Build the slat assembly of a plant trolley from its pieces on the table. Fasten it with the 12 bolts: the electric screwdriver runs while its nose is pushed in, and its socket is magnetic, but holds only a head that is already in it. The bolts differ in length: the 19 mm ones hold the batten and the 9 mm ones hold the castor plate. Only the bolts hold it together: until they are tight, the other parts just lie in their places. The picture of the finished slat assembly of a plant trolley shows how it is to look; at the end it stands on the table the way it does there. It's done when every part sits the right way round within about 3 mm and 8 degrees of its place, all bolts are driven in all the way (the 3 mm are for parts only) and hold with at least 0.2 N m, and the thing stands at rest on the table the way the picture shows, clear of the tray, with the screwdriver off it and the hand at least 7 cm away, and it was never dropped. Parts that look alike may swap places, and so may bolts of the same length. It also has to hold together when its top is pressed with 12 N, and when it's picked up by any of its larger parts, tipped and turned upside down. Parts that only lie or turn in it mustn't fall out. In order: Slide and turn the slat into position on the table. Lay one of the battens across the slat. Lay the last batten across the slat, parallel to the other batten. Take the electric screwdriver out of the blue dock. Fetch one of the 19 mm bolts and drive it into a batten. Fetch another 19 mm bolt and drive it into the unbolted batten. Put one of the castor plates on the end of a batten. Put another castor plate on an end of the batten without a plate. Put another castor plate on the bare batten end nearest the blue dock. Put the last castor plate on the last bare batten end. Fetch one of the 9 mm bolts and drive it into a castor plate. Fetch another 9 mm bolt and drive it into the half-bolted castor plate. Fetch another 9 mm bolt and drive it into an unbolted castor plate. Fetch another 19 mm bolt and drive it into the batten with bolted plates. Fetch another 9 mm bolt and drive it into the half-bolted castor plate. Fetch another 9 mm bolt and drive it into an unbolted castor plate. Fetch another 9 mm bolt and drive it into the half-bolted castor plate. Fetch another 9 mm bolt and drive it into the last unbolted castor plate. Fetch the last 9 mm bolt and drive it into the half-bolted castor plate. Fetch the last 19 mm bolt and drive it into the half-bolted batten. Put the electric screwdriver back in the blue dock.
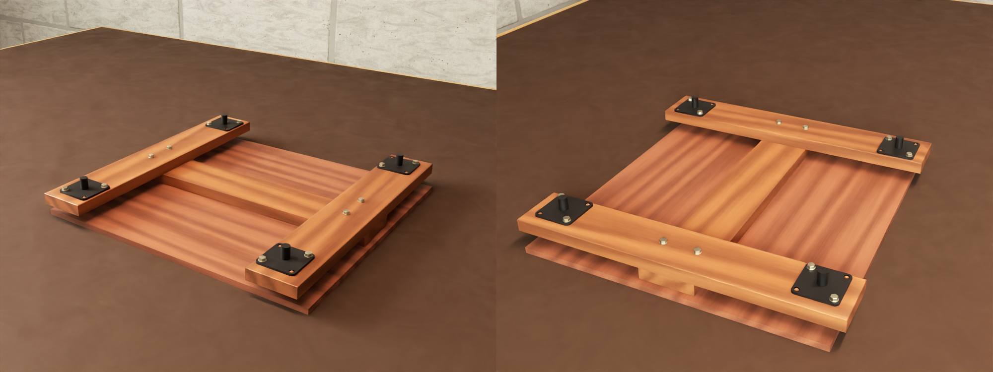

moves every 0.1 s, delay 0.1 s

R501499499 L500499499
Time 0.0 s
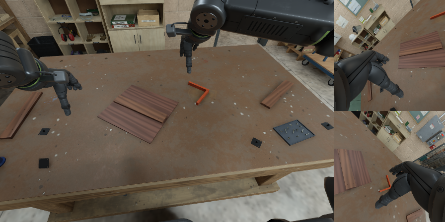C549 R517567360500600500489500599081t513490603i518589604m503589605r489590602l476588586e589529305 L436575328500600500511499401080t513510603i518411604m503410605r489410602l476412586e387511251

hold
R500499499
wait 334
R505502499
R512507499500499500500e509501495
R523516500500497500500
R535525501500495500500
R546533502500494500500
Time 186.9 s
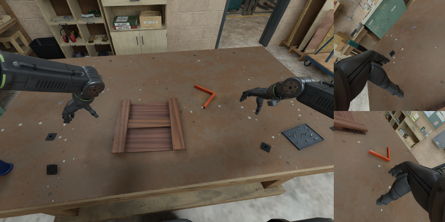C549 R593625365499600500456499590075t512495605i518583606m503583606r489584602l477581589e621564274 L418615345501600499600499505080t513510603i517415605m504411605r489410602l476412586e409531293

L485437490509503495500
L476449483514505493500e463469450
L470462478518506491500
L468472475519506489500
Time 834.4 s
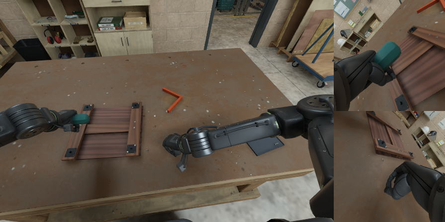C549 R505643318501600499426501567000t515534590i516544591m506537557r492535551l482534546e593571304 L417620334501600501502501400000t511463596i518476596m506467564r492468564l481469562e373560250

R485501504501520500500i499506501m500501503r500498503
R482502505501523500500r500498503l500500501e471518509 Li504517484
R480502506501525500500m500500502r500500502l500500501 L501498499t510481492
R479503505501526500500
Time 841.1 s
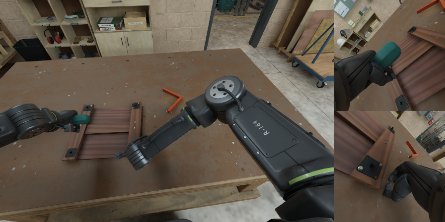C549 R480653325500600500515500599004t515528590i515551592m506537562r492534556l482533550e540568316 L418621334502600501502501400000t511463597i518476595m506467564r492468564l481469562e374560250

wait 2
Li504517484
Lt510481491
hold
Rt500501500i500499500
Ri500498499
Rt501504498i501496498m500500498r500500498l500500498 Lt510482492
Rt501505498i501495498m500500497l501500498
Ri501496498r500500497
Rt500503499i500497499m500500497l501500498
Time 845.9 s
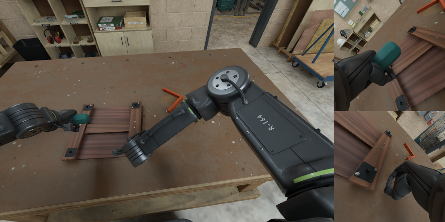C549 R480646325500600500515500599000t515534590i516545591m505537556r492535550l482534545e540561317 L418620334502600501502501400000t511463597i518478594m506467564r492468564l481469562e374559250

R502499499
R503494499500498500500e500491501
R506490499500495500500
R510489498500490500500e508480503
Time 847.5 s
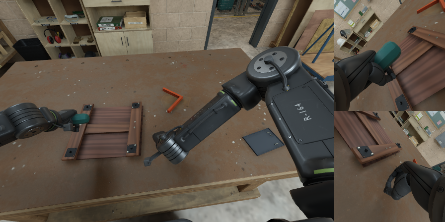C549 R494641321500600500461500592000t515534590i516545591m505537556r492535550l482534546e562552318 L417620334502600501502501400000t511463597i518477594m506467564r492468564l481469562e374560250

R518501495500481501500e541510490
R518501495500481501500e539509489 Li504518483e501495503
R519504494499481500500e537509488
R518504494499481500500t500502499e534509487
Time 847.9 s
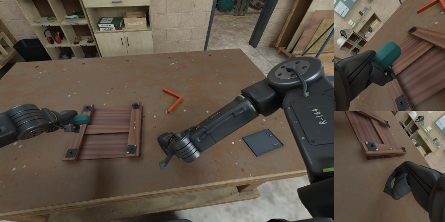C549 R500642320500600500443500582000t516534590i516545591m505537556r492535550l482534546e575556315 L417622334502600500502500400000t511463597i518477595m506467564r492468564l481469562e374560250

R516502495499482500500e531506488
R514502496500486500500 Le500500502
R511502497500489500500e518504492
hold
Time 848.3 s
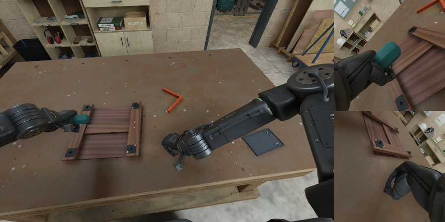C549 R504642318500600499428501569000t516534590i516545591m505537556r492535550l482534546e585556311 L417620334502600501502501400000t511463597i518477595m506467564r492468564l481469562e373559250

Li504517484
R502500499
hold
hold
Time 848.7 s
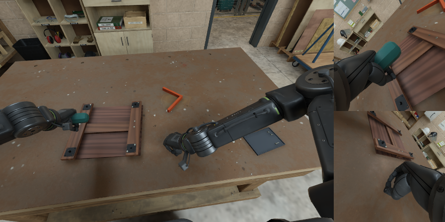C549 R506641318501600499424501565000t516534590i516545591m505537556r492535550l482534546e587556310 L417619334502600501502500400000t511463597i518477595m506467564r492468564l481469562e373558250

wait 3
L507498500498499499500
L516497500496498498500i503517485
L531497502492497495500
L546497503488495492500t511481491
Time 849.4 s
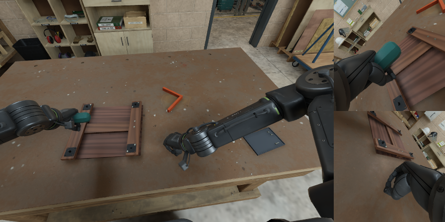C549 R506641318501600499424501565000t516534590i516545591m505537556r492535550l482534546e588556310 L420619334503600498503498400000t511463597i518477595m506467564r492468564l481469562e374558251

L558497505485493489500i504519481
L565497506483492488500
L568498507482492487500i504519482e529502554
L570499508482492487500i503517484
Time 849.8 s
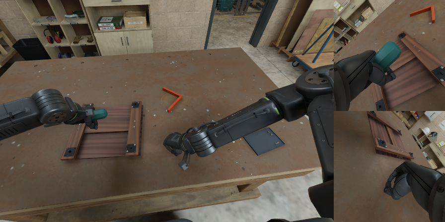C549 R506641318501600499424501565000t516534590i516545591m505537556r492535550l482534546e587556310 L437619335516597483510481402000t512463596i518478594m506467564r492468564l481469562e378560264

L571500508482492487500
L572503508481492486500t510481492i504518483
L572504509481491486500e543511547
L572505510481491486500
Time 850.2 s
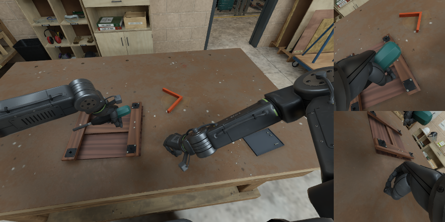C549 R506643318501600499424501565000t516534590i516545591m505537556r492535550l482534546e587557310 L460621337532588465514460410000t511463596i518477595m506467564r492468564l481469562e389563280

L571507510481491486500
L571508510481491486500
L570512510481491486500
L569515510482491485500e556524525
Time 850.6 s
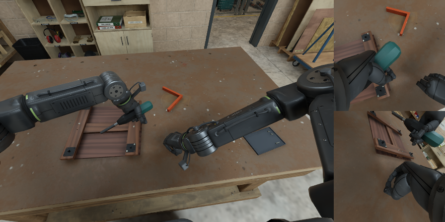C549 R506640318500600499424501565000t516534590i516545591m505537556r492535550l482534546e587555310 L483621339548573451514439422000t511463597i518477595m506467564r492468564l481469562e404565292

L568518512482491485500
L567520513482490486500i504517484
L564521513482490486500
L560520512483491487500
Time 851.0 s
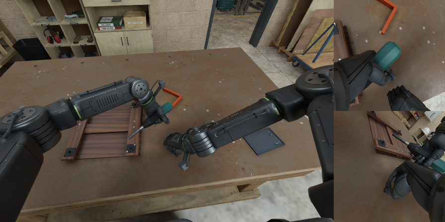C549 R506641318500600499424501565000t516534590i516545591m505537556r492535550l482534546e587556310 L505628343563553443510422438000t511463597i518477595m506467564r492468564l481469562e422575299

L551518509486492489500t511481491
L539514506490494492500
L525509503494495495500
L512505502
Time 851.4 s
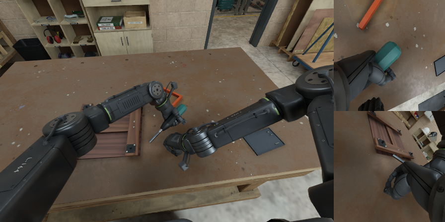C549 R506641318500600499424501565000t516534590i516545591m505537556r492535550l482534546e587556309 L521633346573535441503412453000t512463596i518477594m506467564r492468564l481469562e441582301

Rt499502499
Li503517485
Lt510481492
Rt500502499i501497499
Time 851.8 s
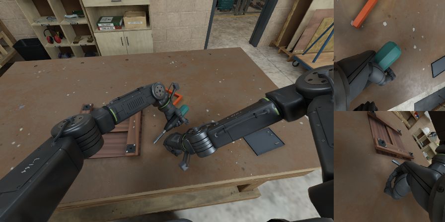C549 R506641318500600499424501565000t515534590i516545591m505537556r492535550l482534546e587556310 L524634346575532442503411454000t511463596i518477595m506467564r492468564l481469562e446583301

Li504519482
hold
Lt511481492
hold
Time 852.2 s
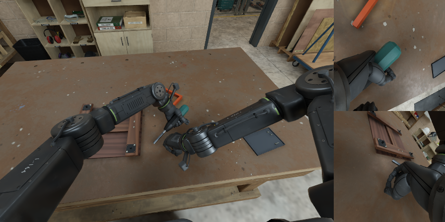C549 R506641318500600499424501565000t515534590i516545591m505537556r492535550l482534546e587556310 L524634346575533442503411454000t511463597i518477595m506467564r492468564l481469562e446583301

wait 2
Lt511481491
R496497498 Li504518483
R489492497e495503502
R479486497
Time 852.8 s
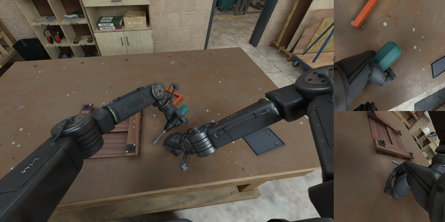C549 R505641318500600499424501565000t515534590i517545591m505537556r492535550l482534546e587556310 L524634346575533442503411454000t511463596i518477595m506467564r492468564l481469562e446583301

R468480498
R460479502 Lt511482492
R455483509
R454489516t501502499
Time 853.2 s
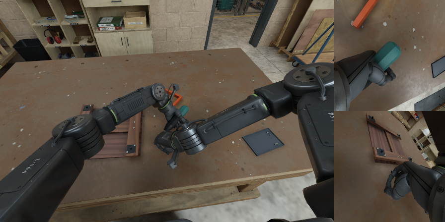C549 R496637318501600499424501565000t515534590i517545591m505537556r492535550l482534546e581557312 L524635346575533442503411454000t511463596i518477595m506467564r492468564l481469562e446584301

R454493522
R459496522 Li504517484
R466497519
R476498514
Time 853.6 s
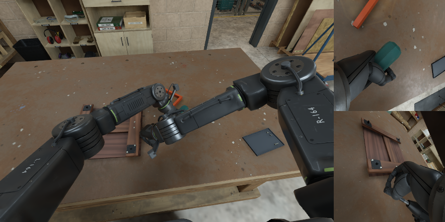C549 R482635325501600499424502565000t515534590i517545591m505537556r492535550l482534546e568555316 L524635346575533442503411454000t512463596i518477594m506467564r492468564l481469562e446584300

hold
R494499503
hold
hold
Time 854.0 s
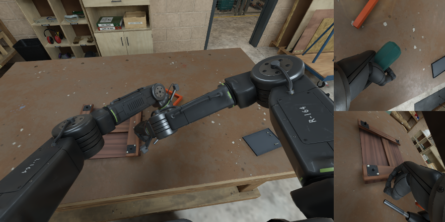C549 R478635328501600499424501565000t515534590i517544591m505537556r492535550l482534546e563555317 L524635346575533442503411454000t512463596i518477594m506467564r492468564l481469562e446584300

hold
hold
Li503517485
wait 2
Li504519481
hold
R501501498 Li504519482
R506505495 Li504517484
R511511491
R517517487 Li504518483
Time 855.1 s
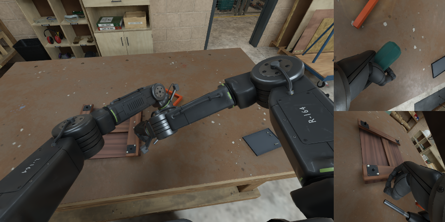C549 R478635328500600499424501565000t515534590i517544591m505537556r492535550l482534546e563556317 L524635346575533442503411454000t511463596i518477595m506467564r492468564l481469562e446584300

R519519486
R518515490
R514509495
R508504498
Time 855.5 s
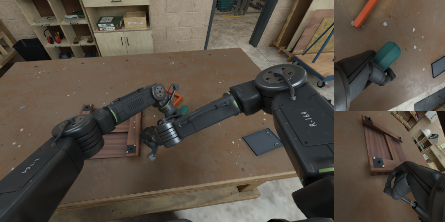C549 R483640324500600499424501565000t516534590i517544591m505537556r492535550l482534546e568560316 L524635346575533442503411454000t512463596i518477595m506467564r492468564l481469562e446584300

R504500499
hold
hold
hold
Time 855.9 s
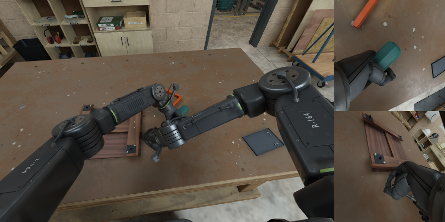C549 R486641324500600499424501565000t516534590i517544591m505537556r492535550l482534546e570561316 L524635346575533442503411454000t512463596i518477594m506467564r492468564l481469562e446584300

hold
Rt501503498i500497498r500500501 Li503517484
R500500500t501506496i500494496
R501501502t502510494i502491494m500500499r500500499l501501499
R502501503t501511493i502490493m500500498r500500498
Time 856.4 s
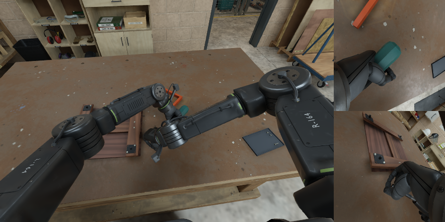C549 R486641324500600499424501565000t516534590i516544591m505537556r492535550l482534546e570561316 L524635346575533442503411454000t512463596i518477594m506467564r492468564l481469562e446584300

Rt501512493l500501498
R502500502501499499500m500500498r500501498
R502499501503499497500m500501498
R502498501506499494500l500500499
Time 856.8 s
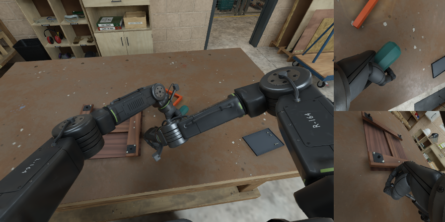C549 R486642325501600499424501565000t516534590i517544591m505537555r492535548l482535544e570561315 L524635346575533442503411454000t512463596i518477594m506467564r492468564l481469562e446584300

R501498502510500492500r500500499
R502498503510500492500e486495503
R502498503508500494500
R503497503
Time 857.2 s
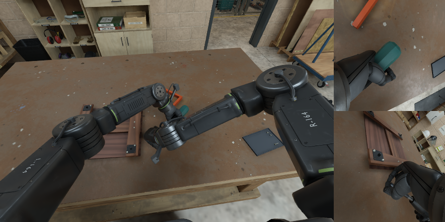C549 R487642326507599507424501565000t517534591i517544591m505538553r492536547l482535543e567560316 L524635346574533442503411454000t512463596i518478594m506467564r492468564l481469562e447584300

R504497504
hold
R504498504 Li503517485
L498499498500499501500
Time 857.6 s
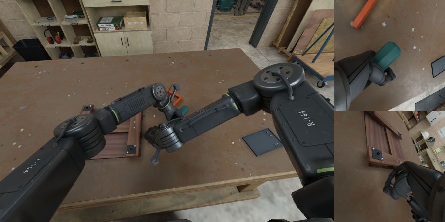C549 R488641327510599511424501565000t517534591i517544591m505538553r492536547l482535543e566559316 L524635346574533441503411454000t512463596i518478594m506467564r492468564l481469562e447584301

R503499503
Li504519481
hold
Li504519482
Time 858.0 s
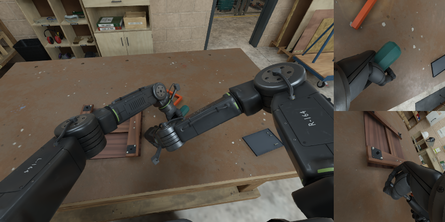C549 R488641327510599511424501565000t517534591i517544591m505538553r492536547l482535543e567559316 L524635346573533441502411454000t511463596i518477595m506467564r492468564l481469562e448583301

Li504517484
hold
Li504518483
hold
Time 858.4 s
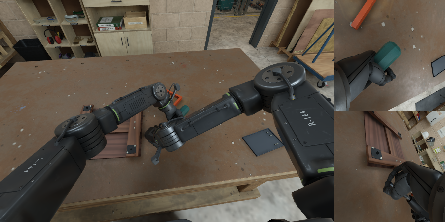C549 R488641327510599511424501565000t517534591i517544591m505538553r492536547l482535543e567559316 L524635346573533441502411454000t512463596i518477595m506467564r492468564l481469562e448583301

hold
hold
R502499502502501498500
R502499502505501495500
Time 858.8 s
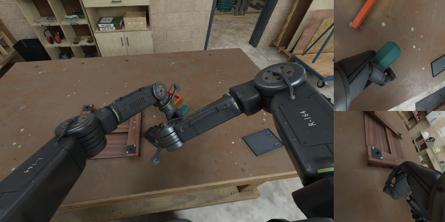C549 R488641327510599511424501565000t517534591i517544591m505538553r492536547l482535543e567559316 L524635346573533441502411454000t512463596i518477595m506467564r492468564l481469562e448583301

R501499502509500492500
R501500502511500491500t499512492
R501500503509500493500
R501500503502500498500 Li503517484
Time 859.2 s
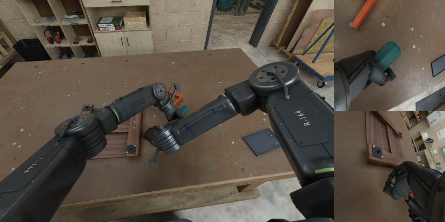C549 R488641327517597517424501565000t517534591i517544591m505538553r492536547l482535543e563559317 L524635346573533440502411454000t512463596i518477594m506467564r492468564l481469562e448583301

R502499503496501504500
R502498503491501508500
R503498503491501508500
R502498503493500506500
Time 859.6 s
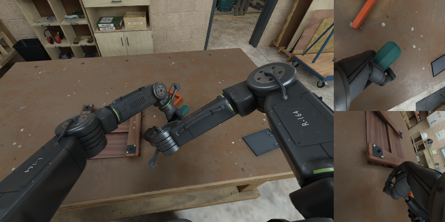C549 R488642328516597517424501565000t517534591i517544591m505538553r492536547l482535543e564560317 L524635346573533440502411454000t512463596i518477594m506467564r492468564l481469562e448583301

hold
hold
R502497502i501490494
hold
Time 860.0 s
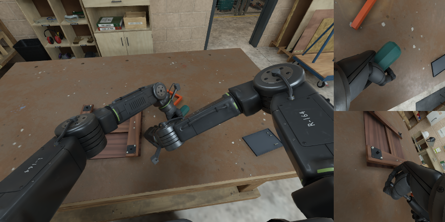C549 R488642328511599511424501564000t517534591i517544591m505538553r492536547l482535543e566560316 L524635346573533440502411454000t512463596i518478594m506467564r492468564l481469562e448583301

hold
hold
hold
hold
